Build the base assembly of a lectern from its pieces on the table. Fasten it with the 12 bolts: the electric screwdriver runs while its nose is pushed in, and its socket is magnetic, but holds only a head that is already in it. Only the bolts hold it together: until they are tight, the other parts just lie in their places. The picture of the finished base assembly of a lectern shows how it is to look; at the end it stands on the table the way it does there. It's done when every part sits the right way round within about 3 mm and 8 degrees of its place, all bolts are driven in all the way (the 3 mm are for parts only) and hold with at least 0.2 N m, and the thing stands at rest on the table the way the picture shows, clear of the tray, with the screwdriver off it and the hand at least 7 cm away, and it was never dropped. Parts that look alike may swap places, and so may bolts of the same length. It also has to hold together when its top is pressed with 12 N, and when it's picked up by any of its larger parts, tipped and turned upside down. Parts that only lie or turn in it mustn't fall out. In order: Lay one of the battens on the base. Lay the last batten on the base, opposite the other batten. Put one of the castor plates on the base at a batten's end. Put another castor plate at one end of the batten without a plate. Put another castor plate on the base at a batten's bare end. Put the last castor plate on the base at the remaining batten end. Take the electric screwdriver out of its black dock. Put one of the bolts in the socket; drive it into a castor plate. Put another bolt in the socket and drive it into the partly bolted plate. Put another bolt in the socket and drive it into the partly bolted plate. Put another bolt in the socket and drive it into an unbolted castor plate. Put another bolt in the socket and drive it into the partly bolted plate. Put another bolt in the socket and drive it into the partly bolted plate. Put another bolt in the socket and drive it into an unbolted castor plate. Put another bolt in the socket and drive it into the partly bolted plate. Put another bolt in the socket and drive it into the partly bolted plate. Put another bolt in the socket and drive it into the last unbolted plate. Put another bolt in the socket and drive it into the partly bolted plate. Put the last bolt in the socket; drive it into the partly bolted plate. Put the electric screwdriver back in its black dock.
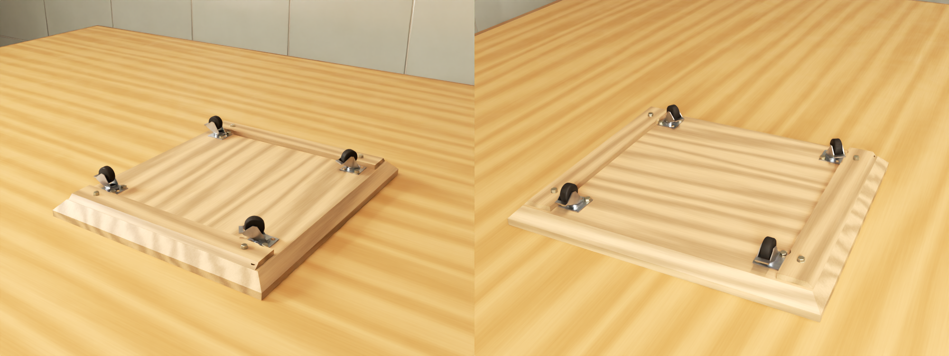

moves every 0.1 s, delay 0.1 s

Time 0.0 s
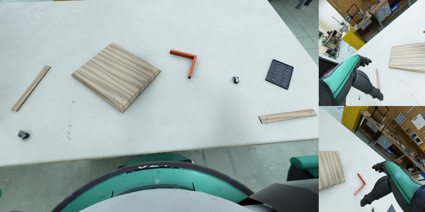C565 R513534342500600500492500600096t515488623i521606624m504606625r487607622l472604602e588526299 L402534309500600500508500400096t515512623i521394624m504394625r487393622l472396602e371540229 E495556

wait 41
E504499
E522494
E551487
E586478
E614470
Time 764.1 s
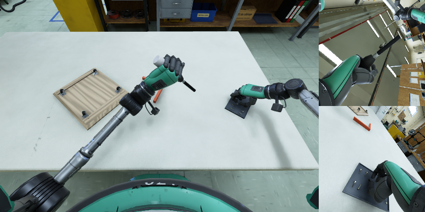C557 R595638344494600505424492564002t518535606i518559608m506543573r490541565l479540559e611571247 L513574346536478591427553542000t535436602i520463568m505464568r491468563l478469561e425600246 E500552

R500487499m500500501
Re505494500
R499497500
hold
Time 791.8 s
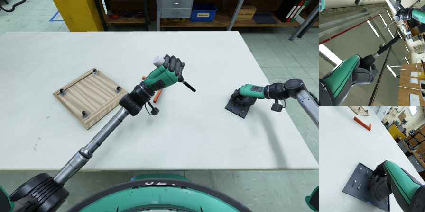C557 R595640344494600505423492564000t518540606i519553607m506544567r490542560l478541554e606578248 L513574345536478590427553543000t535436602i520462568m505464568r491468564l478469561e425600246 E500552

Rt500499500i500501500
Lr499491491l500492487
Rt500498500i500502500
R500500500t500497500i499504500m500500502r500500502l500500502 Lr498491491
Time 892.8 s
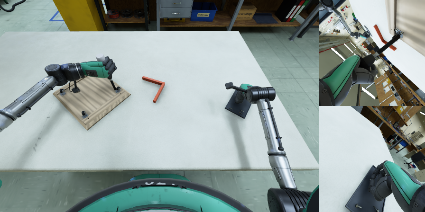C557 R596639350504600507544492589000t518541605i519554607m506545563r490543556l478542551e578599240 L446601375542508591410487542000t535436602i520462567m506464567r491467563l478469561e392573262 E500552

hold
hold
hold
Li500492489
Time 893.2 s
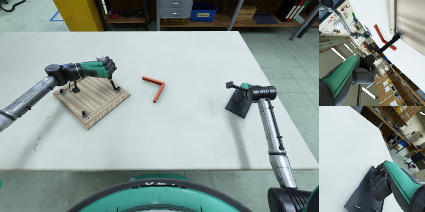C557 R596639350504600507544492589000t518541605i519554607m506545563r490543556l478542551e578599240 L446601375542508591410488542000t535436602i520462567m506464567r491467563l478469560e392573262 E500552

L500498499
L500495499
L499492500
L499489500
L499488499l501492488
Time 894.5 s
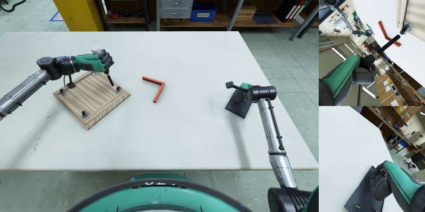C557 R596639350504600507544492589000t518541605i519554607m506545563r490543556l478542551e578599240 L445593375542508591410488542000t535436602i520462567m506464567r491467563l478469561e389570261 E500552

Rt500504498
hold
hold
hold
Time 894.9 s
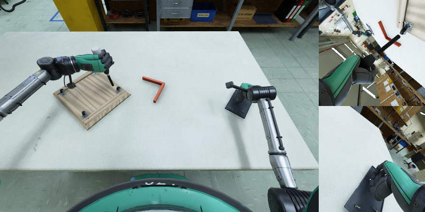C557 R596639350504600507544492589000t518540605i519553607m506545563r490543556l478542551e578599240 L445593375542508591410488542000t535436602i520462567m505464568r491467563l478469561e389570261 E500552

hold
Ll500492488
Ri501495497
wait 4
Lm499491494
hold
Rt501504498
hold
hold
R500499499500501500500
R500499498500506500500 Lr499491492
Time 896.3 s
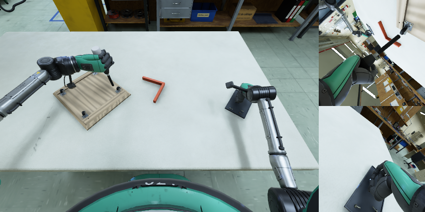C557 R596639350504600507545492589000t518540605i519553607m506545563r490543556l478542551e578599240 L445593375542508591410488542000t535436602i520462567m505464568r491467563l478469561e389570261 E500552

R501499498500512500500
R502498497500519500500 Lm500492493
R502498496500524500500
R501497496500526500500e488501511 Li501492488
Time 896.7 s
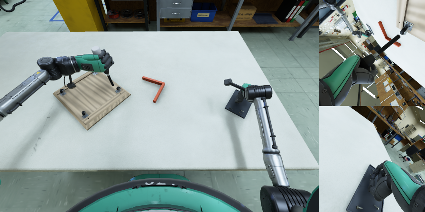C557 R597638348505600506563492578000t518540605i519553607m506545563r490543556l478542551e570600242 L445593375542508591410488542000t535436602i520462567m505464567r491468562l478469561e389570261 E500552

R502497496499526500500e496498513 Ll501492488
R503498496499526499500e499497515 Lr498490494
R502498496499526500500e497496517
R502497496500526500500e499495519
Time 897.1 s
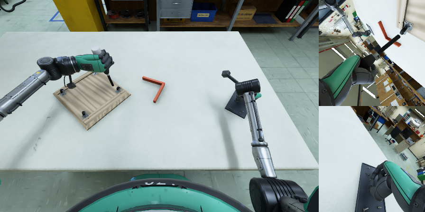C557 R598637347507600504587492548000t518540605i519553607m506545563r490543556l478542551e569599248 L445593375542508591410488542000t535436602i520462567m505464567r491468562l478469561e389570261 E500552

R501497496500526500500e499494520
R502498496499526500500e501493522 Lm500491494
R503498496499526500500
R504498496499526500500
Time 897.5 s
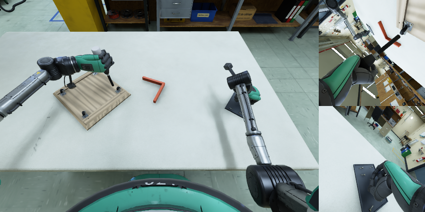C557 R599636345508600501599492510000t518540605i519553607m506545563r490543556l478542551e568597257 L445593374542508591410488542000t535436602i520462567m505464568r490467563l478469561e389570261 E500552

R502500497499524500500
R501504499500516500500
R501508501500507500500 Li500492488r499491493
R502508502
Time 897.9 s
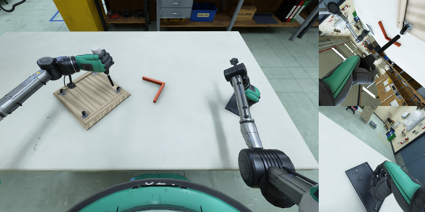C557 R600637344508600499598492481000t518540605i519553607m506545563r490543556l478542551e564594264 L445593374542508591410488542000t535436602i520462567m506464568r490467563l478469561e389570261 E500552

R502505503
R501503503 Ll500492488
R501502502
R500501501 Lm500492493
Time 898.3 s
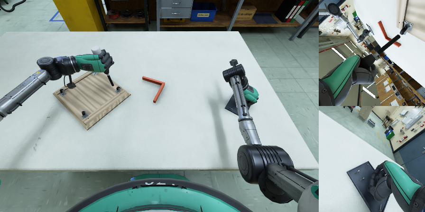C557 R600640345508600498598492481000t518540605i519553607m506545563r490543556l478542551e564593265 L445593374542508591410488542000t535436602i520462567m506464568r491467563l478469561e389570261 E500552

hold
R500500500
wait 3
Rt500502500i500498499
Rt500499500i500501500
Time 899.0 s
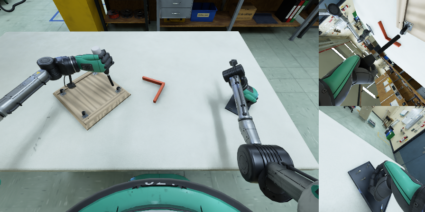C557 R600640346508600498598492481000t518540605i519553607m506545563r490543556l478542551e564593265 L445593374542508591410488542000t535436602i520462567m506464567r491467563l478469560e389570261 E500552

hold
Rt500498500i500502500
Rt500498500i500503500m500500502r500499502l500499501
Rt500497501m500499506r500499504l500499504
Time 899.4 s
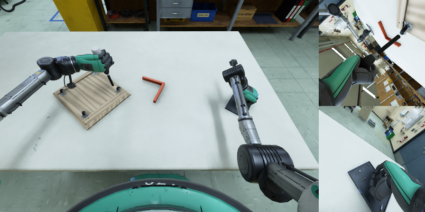C557 R600640346508600498598492481000t518539605i519555607m506545563r490543556l478542551e564593265 L445593374542508591410488542000t535436602i520462567m506464567r491467563l478469560e389570261 E500552

Ri500502501l501498506
Rm500500506r500499506l500500504
R500499500t500498501i499502501m500500506l500500503
R500497500t499499500i499501500r500499505l500500502 Ll501492488
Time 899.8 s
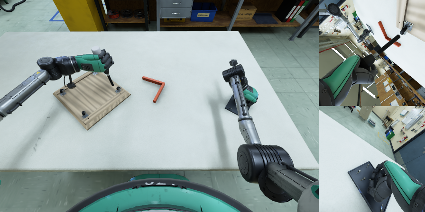C557 R600640346508600498598492481000t518537606i519557608m506544570r490541562l478540556e564593265 L445593374542508591410488542000t535436602i520462567m506464567r491467563l478469560e389570261 E500552

R500494499t499498500i499502500
R500492499t500498500m500500501l501500501
R500489500l501500501e505499500
R500486500 Lm499491494
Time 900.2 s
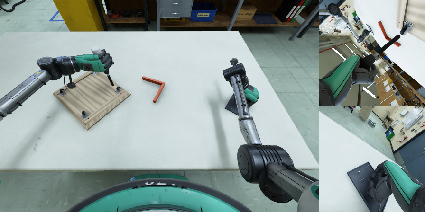C557 R600638345508600498598492481002t517535606i518560608m507544574r490540565l478540558e565593265 L445593374542508591410488542000t535436602i520462567m506464567r491467563l478469561e389570261 E500552

R501489499l500499501
hold
R500499500
Rl500500501 Lr499491493
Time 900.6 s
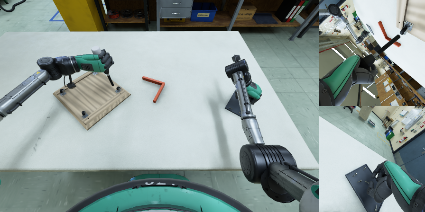C557 R601634345508600498598492481003t518534606i518560608m507544574r490540566l478539559e566593265 L445593375542508591410488542000t535436602i520462567m505464568r491467563l478469561e389570261 E500552

hold
hold
hold
Ll500492488
hold
Lm500492493
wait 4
R500500499500497500500
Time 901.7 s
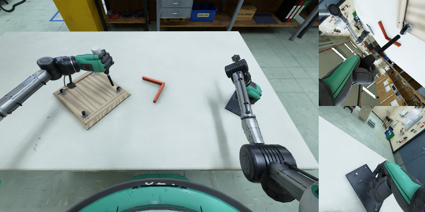C557 R600634346508600498598492481003t518534606i518560608m507544574r490540566l478539560e566593265 L445593374542508591410488542000t535436602i520462567m505464567r491467563l478469560e389570261 E500552

R500500499500491500500
R500499500500484500500
R500499500500478500500
R501499500501475500500
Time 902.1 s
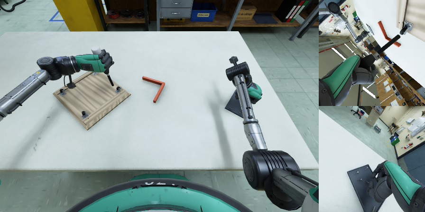C557 R600634346508600500600492503003t518534606i518560608m507544574r490540566l478539560e569596259 L445593374542508591410488542000t535436602i520462567m505464567r491467563l478469560e389570261 E500552

R501499500501474500500
R501499500500474500500
R500500501500473500500
R500500501501473500500 Ll501492488
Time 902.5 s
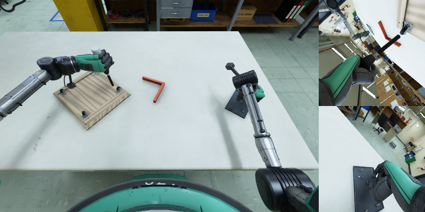C557 R600634346508600502591492541003t518534606i518560608m507544574r490540566l478539560e576597249 L445593374542508591410488542000t535436602i520462567m505464567r491467563l478469560e389570261 E500552

R500500500501474501500 Lm500491494
R501499500500474501500e524494480
R502499500500474500500
R501500500501474500500
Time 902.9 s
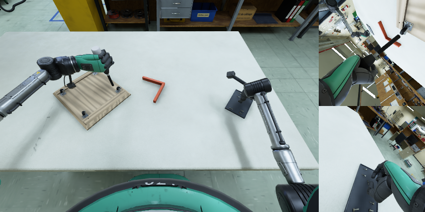C557 R600634346506600505568492573003t518534606i518560608m507544574r490540566l478539560e585595240 L445593375542508591410488542000t535436602i520462567m506464568r491467563l478469561e389570261 E500552

R501500500501474501500
R501499501501474501500
R502499501500474501500
R502499501500474501500
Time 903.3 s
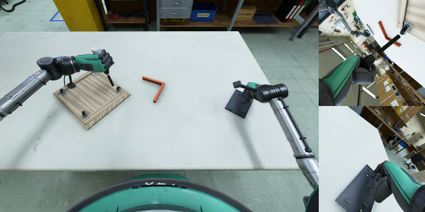C557 R600634347503600507534492594003t518534606i518560608m507544574r490540566l478539560e596590235 L445593375542508591410488542000t535436602i520462567m506464568r491467563l478469561e389570261 E500552

R502499500500474501500
R502499500500474501500
R501500501500473501500
R502499502501474501500 Lm500492493l500492488
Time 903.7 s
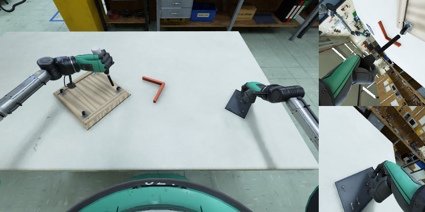C557 R600634347500600507495493600003t518534606i518560608m507544574r490540566l478539560e606581236 L445593375542508591410488542000t535436602i520462567m506464568r491467563l478469561e389570261 E500552

R503499501501474501500
R502499501500474500500
R502499501500474500500
R501499501500474501500
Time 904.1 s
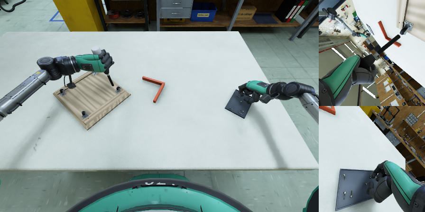C557 R601634348498600507457493590003t518534606i518560608m507544574r490540566l478539560e609576241 L445593375542508591410488542000t535436602i520462567m506464567r491467563l478469560e389570261 E500552

R501499501500473501500
R500500501500473500500
R500500501500474500500
R500499501500474500500
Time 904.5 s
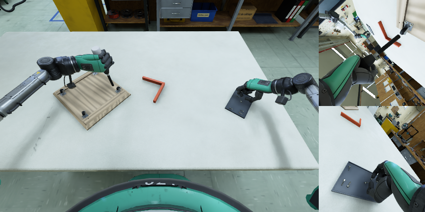C557 R601634348494600505426492567003t518534606i518560608m507544574r490540566l478539560e607575252 L445593374542508591410488542000t535436602i520462567m506464567r491467563l478469560e389570261 E500552

R500499501500473500500
R501499501500477500500
R500499501500482500500
R500499500500489500500
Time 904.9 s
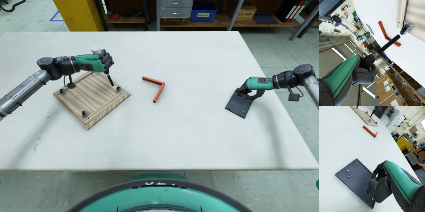C557 R601634348492600503408492538003t518534606i518560608m507544574r490540566l478539560e602572264 L445593374542508591410488542000t535436602i520462567m506464567r491467563l478469560e389570261 E500552

L500499499
hold
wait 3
Lm499491494
Ll501492488
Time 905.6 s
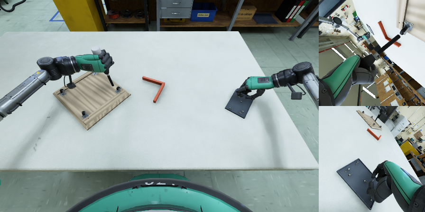C557 R601634348492600503406492534003t518534606i518560608m507544574r490540566l478539560e602571266 L445593374542508591410488542000t535436602i520462567m505464568r491467563l478469561e389570261 E500552

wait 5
R500501499500499500500
R500504499
R500506498500498499500
R500508497500496499500 Lm500492493
R500509497500496500500
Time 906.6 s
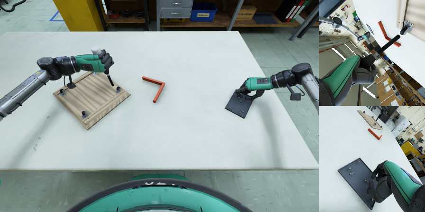C557 R601636348493600503406493532003t518534606i518560608m507544574r490540566l478539560e601571267 L445593374542508591410488542000t535436602i520462567m505464568r491467563l478469561e389570261 E500552

R500508498
R500506499 Ll500492488
R500504499
R500503499
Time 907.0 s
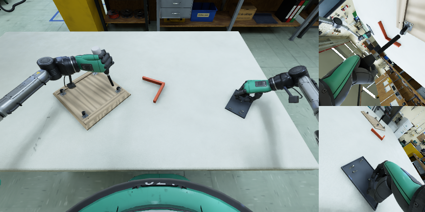C557 R601639347493600502405492529003t518534606i518560608m507544574r490540566l478539560e600572268 L445593374542508591410488542000t535436602i520462567m505464567r491467563l478469561e389570261 E500552

hold
hold
R500499500
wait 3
R500501500 Li501492489
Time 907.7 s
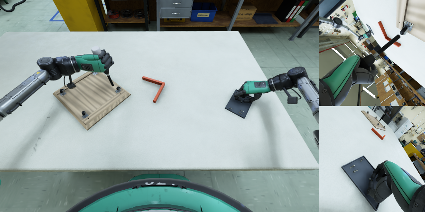C557 R601640347493600502405492529003t518534606i518560608m507544574r490540566l478539560e599572269 L445593374542508591410488542000t535436602i520462567m505464567r491467563l478469560e389570261 E500552

R500502500
R500503500
R500503499 Lm500491494
R500503499
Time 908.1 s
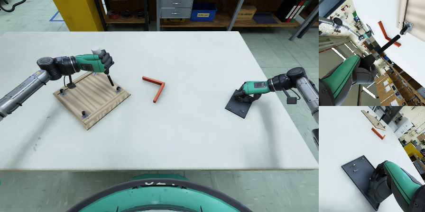C557 R601641347493600503405492530002t518534606i518560608m507544574r490540566l478539560e599572269 L445593374542508591410488542000t535436602i520462567m506464568r491467563l478469561e389570261 E500552

R500503499 Li500492489
Rt500500501
Rt500502501i500498500
R500503499t500501500i500498499
Rt501503499i501496498m500500498r500500498l501500498
Rt501505498i501495497m500500497r500500497
Rm500500497l501500497
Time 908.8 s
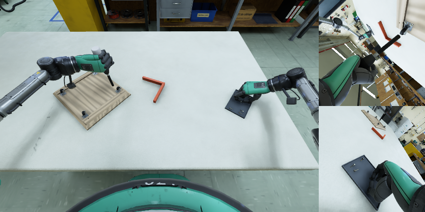C557 R601641347493600502405492530000t518537604i519557606m507544573r490540565l479539559e599572270 L445593374542508591410488542000t535436602i520462567m506464568r491467563l478469561e389570261 E500552

Ri500497499m500500497r500500497l501500497
R500498499i500498500m500500497r500500497 Lm500492493l501492488
R500500499t500502500m500500497l500500498
R500504500t500503500i501497500m500500497r500501497l500500498
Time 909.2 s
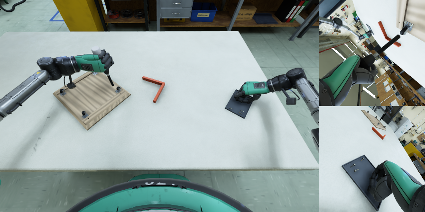C557 R601641347493600502405492529000t518540604i519554606m507544569r490540561l479539556e599572269 L445593374542508591410488542000t535436602i520462567m506464567r491467563l478469561e389570261 E500552

R500505500m500500497l500500498
Rm500500497r500501497l500501498
R500504499i500496499m500500497l500501498
R500503499t500503499m500501498r500501498
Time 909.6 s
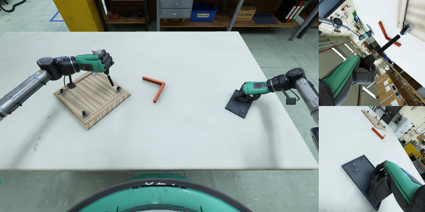C557 R601641348493600503405492530000t518540604i520554606m507544565r490541558l479540553e599572270 L445593375542508591410488542000t535436602i520462567m506464567r491467563l478469561e389570261 E500552

Rm500501498l500501499
Rr500501499l500501499
Rr500501499
Rl500501499
Li500492488
hold
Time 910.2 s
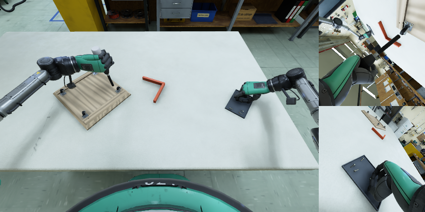C557 R601641347492600502405492529000t518540604i519554606m507545562r490543556l478542551e599572270 L445593375542508591410488542000t535436602i520462567m506464567r491467563l478469561e389570261 E500552

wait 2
Re488510503
Lm499491494l500492488
R500501499
R500497499t500501501i500499500m500500501l501500501
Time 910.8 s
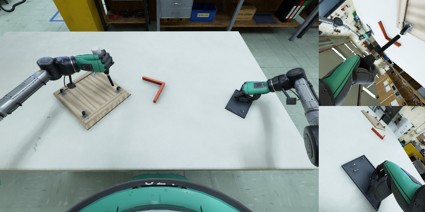C557 R601641347492600503405492529000t518540604i519553606m507545562r490543556l478542551e596574270 L445593374542508591410488542000t535436602i520462567m505464568r491467563l478469561e389570261 E500552

R500494499t500501500m500500502r500500502l501499502
R500492499t500502500i500498499m500499503
R500494499t500503499i501497499r500499502
R500497500
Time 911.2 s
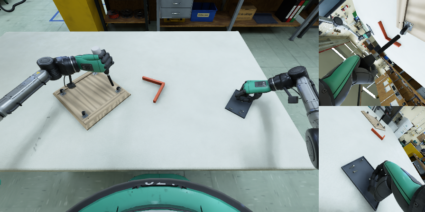C557 R601639347493600502405492530000t518540605i519553607m507544565r490542558l479541553e597575269 L445593374542508591410488542000t535436602i520462567m505464568r491467563l478469561e389570261 E500552

Rt500504498i501496498
R500499500t500505498i500495497m500501499r500501499l500500499
Rm500501498 Li501492488m500492493
Ri501495497r499501498l500501499
